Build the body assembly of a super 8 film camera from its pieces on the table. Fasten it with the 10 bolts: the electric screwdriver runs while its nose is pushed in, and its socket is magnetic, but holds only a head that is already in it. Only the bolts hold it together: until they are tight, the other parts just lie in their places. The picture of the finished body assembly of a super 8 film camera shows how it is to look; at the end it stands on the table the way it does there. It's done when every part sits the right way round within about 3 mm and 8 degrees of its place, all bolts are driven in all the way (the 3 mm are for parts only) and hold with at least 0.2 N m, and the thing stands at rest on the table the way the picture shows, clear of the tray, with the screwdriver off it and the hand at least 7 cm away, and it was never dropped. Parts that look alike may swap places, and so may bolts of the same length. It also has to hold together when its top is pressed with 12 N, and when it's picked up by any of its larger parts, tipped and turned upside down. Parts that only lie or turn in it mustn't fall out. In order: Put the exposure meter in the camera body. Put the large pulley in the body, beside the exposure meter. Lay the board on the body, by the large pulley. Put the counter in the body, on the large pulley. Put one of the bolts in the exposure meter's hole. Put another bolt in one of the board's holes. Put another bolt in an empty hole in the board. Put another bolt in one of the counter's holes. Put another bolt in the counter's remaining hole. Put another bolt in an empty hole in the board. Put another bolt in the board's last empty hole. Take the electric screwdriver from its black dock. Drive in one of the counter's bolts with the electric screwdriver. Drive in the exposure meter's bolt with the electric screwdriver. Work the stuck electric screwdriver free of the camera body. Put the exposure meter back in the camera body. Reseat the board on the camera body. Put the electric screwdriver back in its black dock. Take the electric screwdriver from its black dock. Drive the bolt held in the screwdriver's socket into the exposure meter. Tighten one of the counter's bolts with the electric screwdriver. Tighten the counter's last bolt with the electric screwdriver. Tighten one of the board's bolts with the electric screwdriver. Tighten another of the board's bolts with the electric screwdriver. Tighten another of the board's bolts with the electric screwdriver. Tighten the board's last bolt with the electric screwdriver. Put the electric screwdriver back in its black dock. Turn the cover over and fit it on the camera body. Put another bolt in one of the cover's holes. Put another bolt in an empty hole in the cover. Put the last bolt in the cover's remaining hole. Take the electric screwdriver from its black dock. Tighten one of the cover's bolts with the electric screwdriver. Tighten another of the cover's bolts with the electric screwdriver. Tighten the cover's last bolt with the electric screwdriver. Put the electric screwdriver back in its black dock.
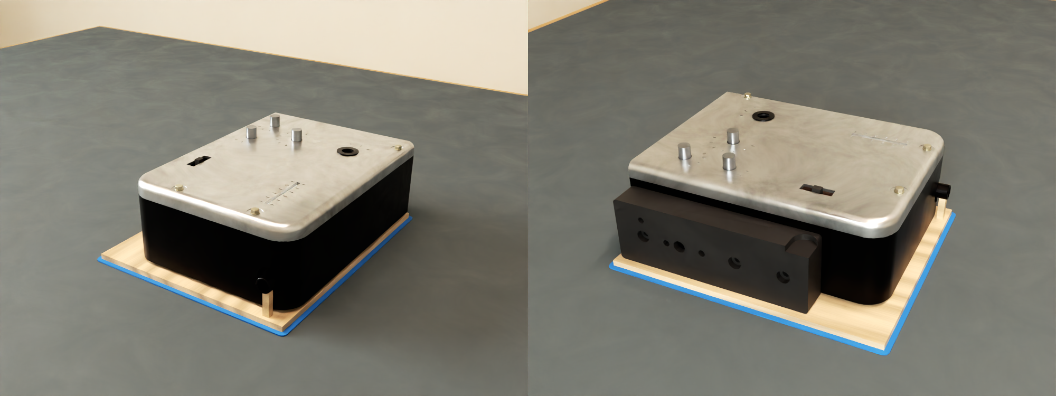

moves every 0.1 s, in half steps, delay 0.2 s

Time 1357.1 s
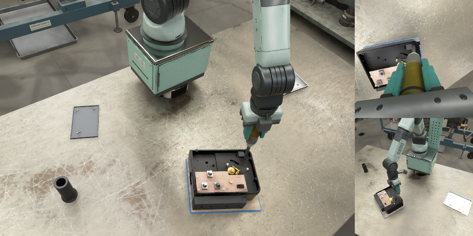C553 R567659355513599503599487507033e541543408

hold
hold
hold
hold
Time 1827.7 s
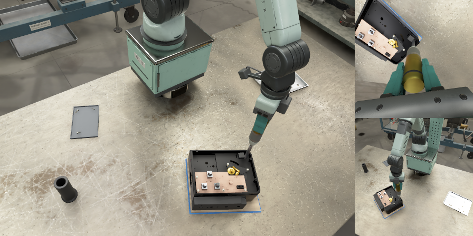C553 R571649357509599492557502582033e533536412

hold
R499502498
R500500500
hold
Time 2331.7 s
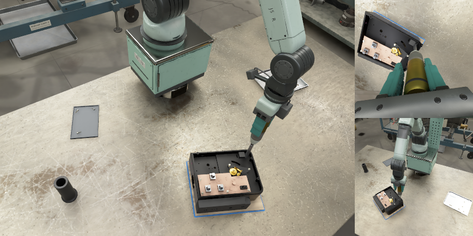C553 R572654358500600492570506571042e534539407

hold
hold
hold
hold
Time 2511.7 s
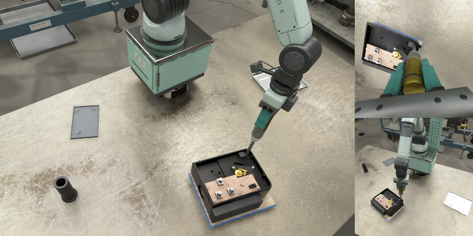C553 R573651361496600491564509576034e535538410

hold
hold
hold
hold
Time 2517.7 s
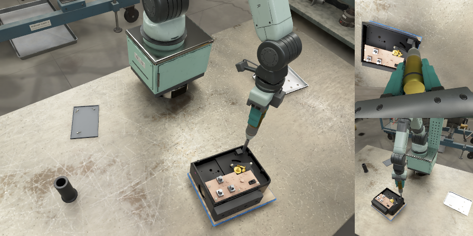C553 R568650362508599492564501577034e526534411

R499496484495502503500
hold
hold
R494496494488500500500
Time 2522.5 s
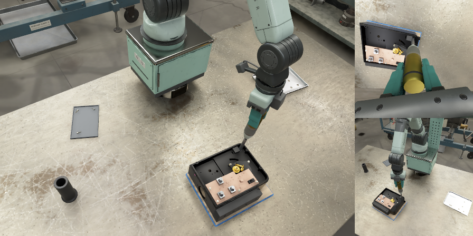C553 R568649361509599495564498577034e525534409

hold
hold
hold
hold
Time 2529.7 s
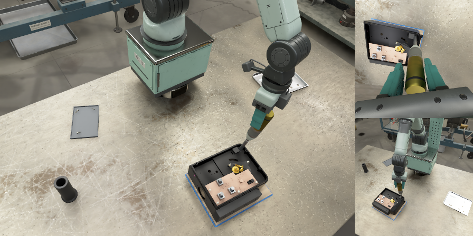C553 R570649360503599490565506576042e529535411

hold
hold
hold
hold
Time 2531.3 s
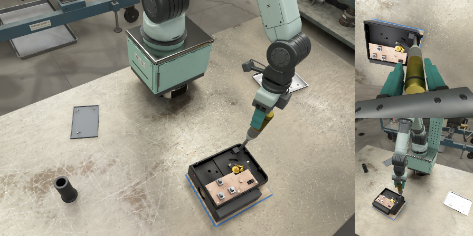C553 R570649360503599490565506576042e529535411

hold
hold
hold
hold
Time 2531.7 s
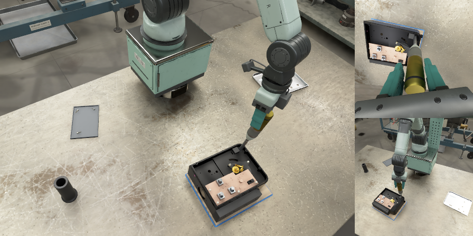C553 R570649360503599490565506576042e529535411

hold
hold
hold
hold
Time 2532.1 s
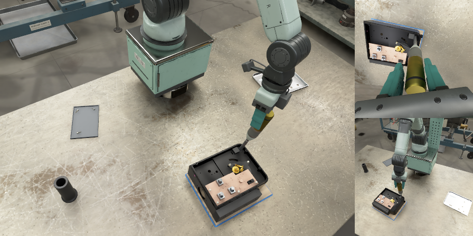C553 R570649360503599490565506576042e529535411

hold
hold
hold
hold
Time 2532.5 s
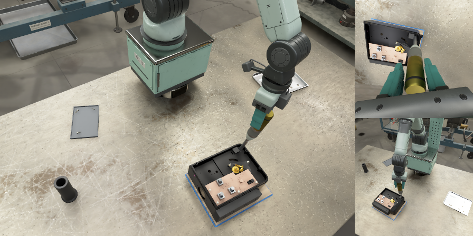C553 R570649360503599490565506576042e529535411

hold
hold
hold
hold
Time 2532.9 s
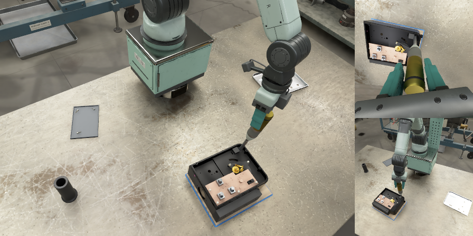C553 R570649360503599490565506576042e529535411

hold
hold
hold
hold
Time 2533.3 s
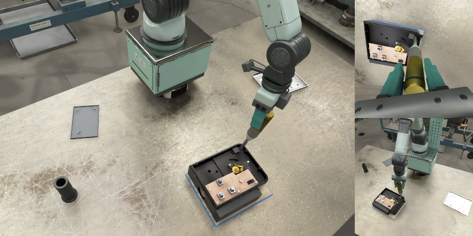C553 R570649360503599490565506576042e529535411

hold
hold
hold
hold
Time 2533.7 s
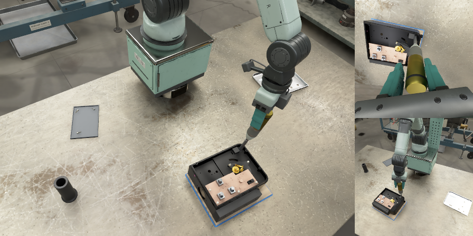C553 R570649360503599490565506576042e529535411

hold
hold
hold
hold
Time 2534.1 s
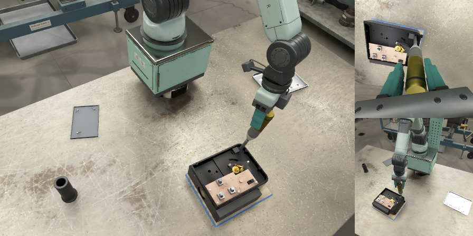C553 R570649360503599490565506576042e529535411

hold
hold
hold
hold
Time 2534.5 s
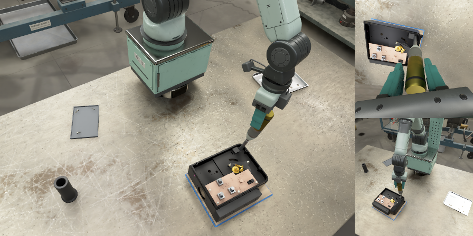C553 R570649360503599490565506576042e529535411

hold
hold
hold
hold
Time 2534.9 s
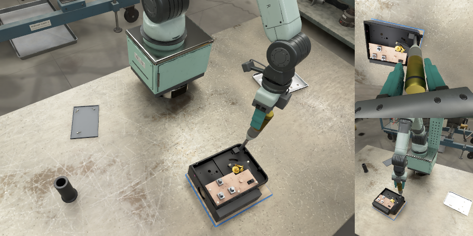C553 R570649360503599490565506576042e529535411

hold
hold
hold
hold
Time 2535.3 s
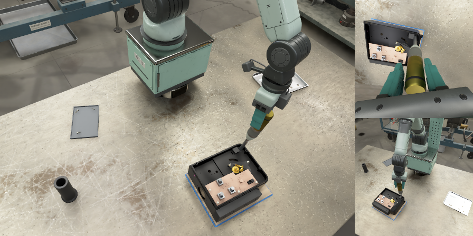C553 R570649360503599490565506576042e529535411

hold
hold
hold
hold
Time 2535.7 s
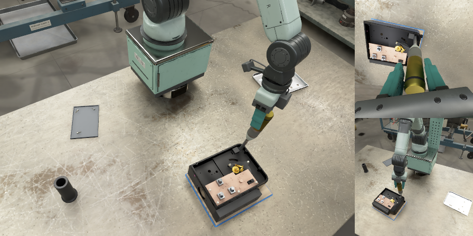C553 R570649360503599490565506576042e529535411

hold
hold
hold
hold
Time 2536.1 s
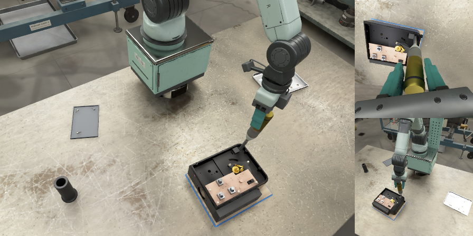C553 R570649360503599490565506576042e529535411

hold
hold
hold
hold
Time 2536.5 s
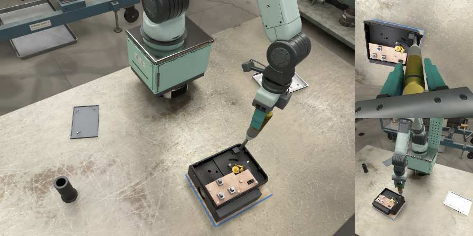C553 R570649360503599490565506576042e529535411

hold
hold
hold
hold
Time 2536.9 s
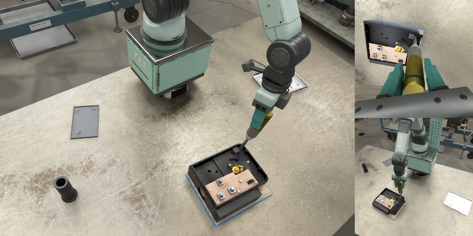C553 R570649360503599490565506576042e529535411

hold
hold
hold
hold
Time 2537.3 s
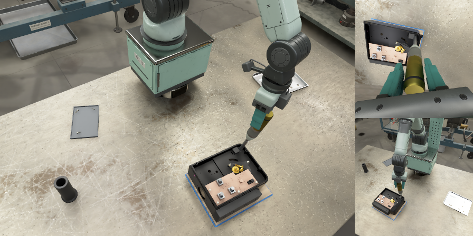C553 R570649360503599490565506576042e529535411

hold
hold
hold
hold
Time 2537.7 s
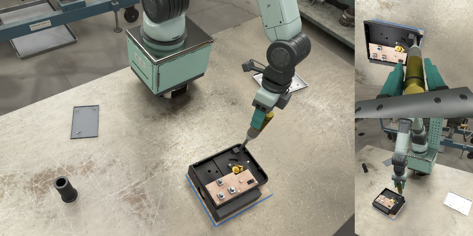C553 R570649360503599490565506576042e529535411

hold
hold
hold
hold
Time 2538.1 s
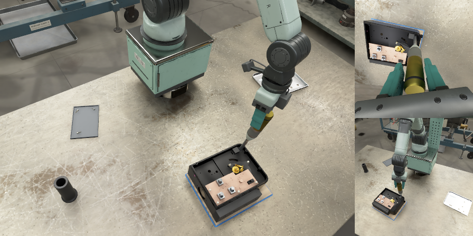C553 R570649360503599490565506576042e529535411

hold
hold
hold
hold
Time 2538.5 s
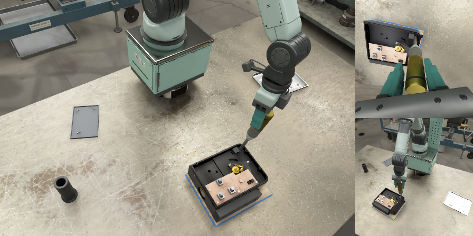C553 R570649360503599490565506576042e529535411

hold
hold
hold
hold
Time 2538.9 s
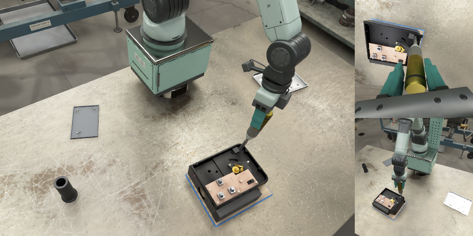C553 R570649360503599490565506576042e529535411

hold
hold
hold
hold
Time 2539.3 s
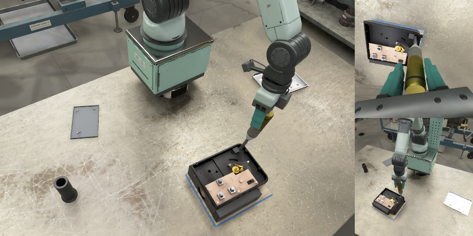C553 R570649360503599490565506576042e529535411

hold
hold
hold
hold
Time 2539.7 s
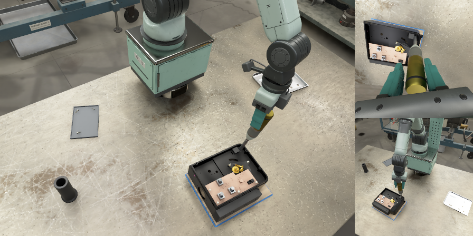C553 R570649360503599490565506576042e529535411

hold
hold
hold
hold
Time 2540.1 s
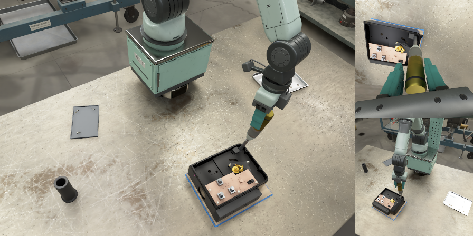C553 R570649360503599490565506576042e529535411

hold
hold
hold
hold
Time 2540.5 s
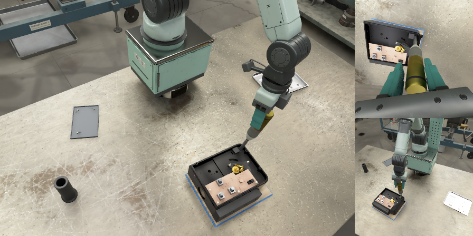C553 R570649360503599490565506576042e529535411

hold
hold
hold
hold
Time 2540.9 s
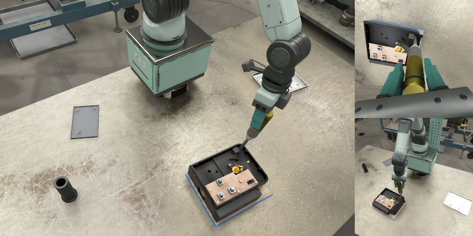C553 R570649360503599490565506576042e529535411

hold
hold
hold
hold
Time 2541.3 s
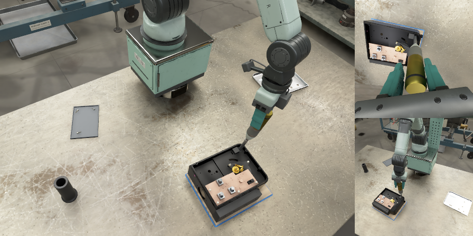C553 R570649360503599490565506576042e529535411

hold
hold
hold
hold
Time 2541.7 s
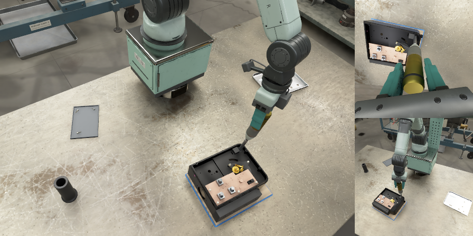C553 R570649360503599490565506576042e529535411

hold
hold
hold
hold
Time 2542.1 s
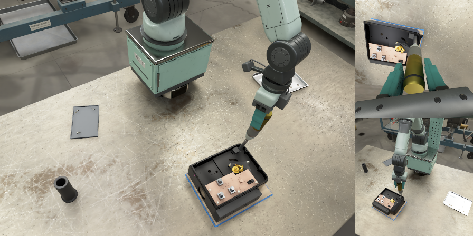C553 R570649360503599490565506576042e529535411

hold
hold
hold
hold
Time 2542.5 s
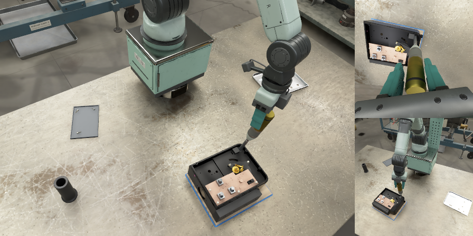C553 R570649360503599490565506576042e529535411

hold
hold
hold
hold
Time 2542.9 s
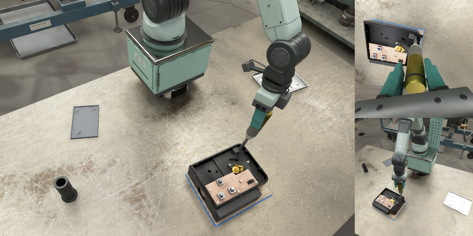C553 R570649360503599490565506576042e529535411

hold
hold
hold
hold
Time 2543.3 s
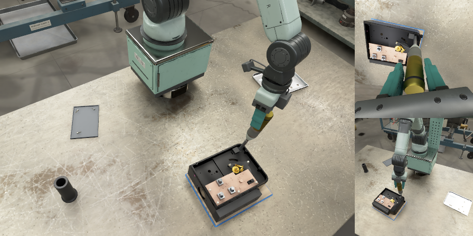C553 R570649360503599490565506576042e529535411

hold
hold
hold
hold
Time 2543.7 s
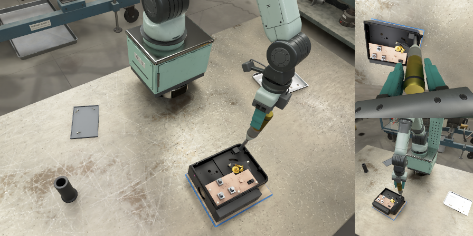C553 R570649360503599490565506576042e529535411

hold
hold
hold
hold
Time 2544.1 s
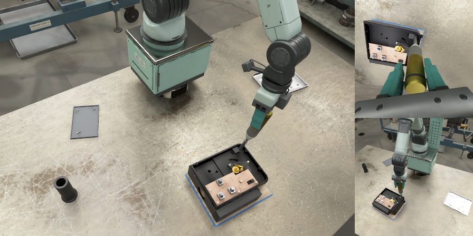C553 R570649360503599490565506576042e529535411

hold
hold
hold
hold
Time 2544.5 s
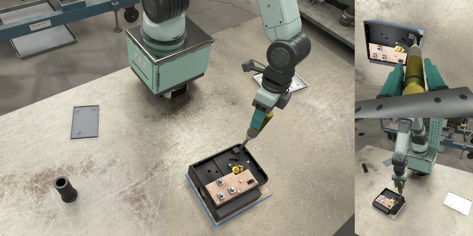C553 R570649360503599490565506576042e529535411

hold
hold
hold
hold
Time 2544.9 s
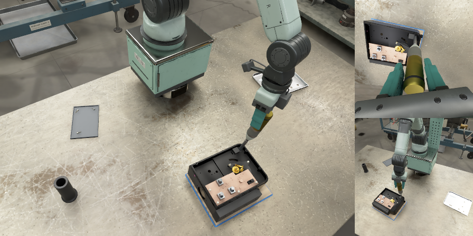C553 R570649360503599490565506576042e529535411

hold
hold
hold
hold
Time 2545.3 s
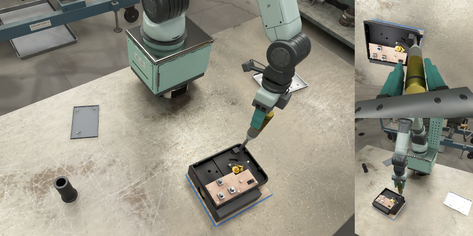C553 R570649360503599490565506576042e529535411

hold
hold
hold
hold
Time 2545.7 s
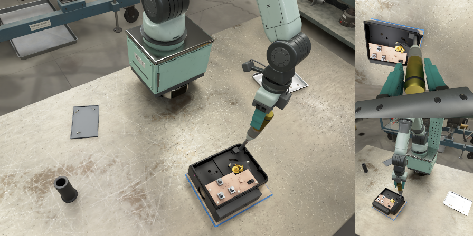C553 R570649360503599490565506576042e529535411

hold
hold
hold
hold
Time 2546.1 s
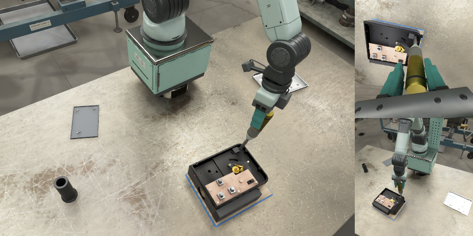C553 R570649360503599490565506576042e529535411

hold
hold
hold
hold
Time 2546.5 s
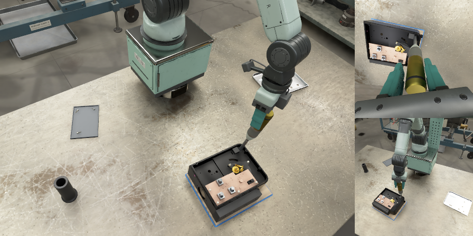C553 R570649360503599490565506576042e529535411

hold
hold
hold
hold
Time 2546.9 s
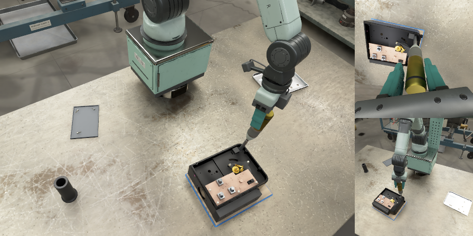C553 R570649360503599490565506576042e529535411

hold
hold
hold
hold
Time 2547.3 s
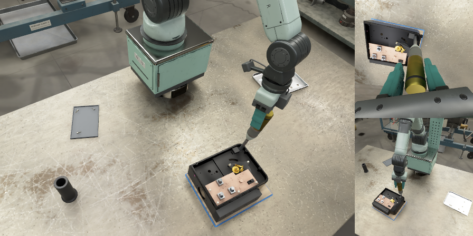C553 R570649360503599490565506576042e529535411

hold
hold
hold
hold
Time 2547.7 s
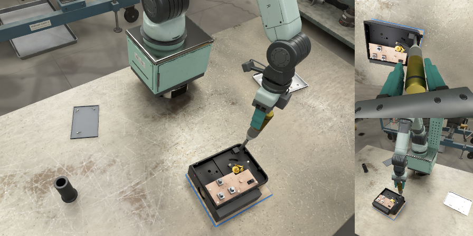C553 R570649360503599490565506576042e529535411

hold
hold
hold
hold
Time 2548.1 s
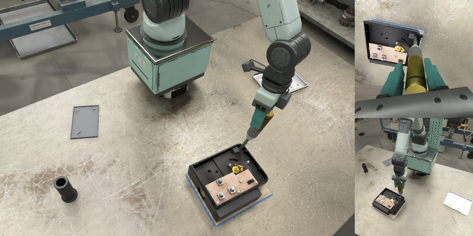C553 R570649360503599490565506576042e529535411

hold
hold
hold
hold
